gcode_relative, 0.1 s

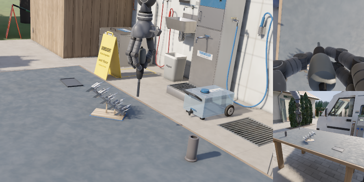R 839 -409 305, 0 1 -100, 98 18 0, 19, tips 0 -21 176, 15 22 178, -15 20 178. Base. Camera 1628 721 657, -54 -78 -32, -84 54 8

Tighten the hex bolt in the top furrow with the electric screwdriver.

G91 G1 X6.0 Y-22.0 Z3.9 A0.0 B0.0 C0.0 S4.4
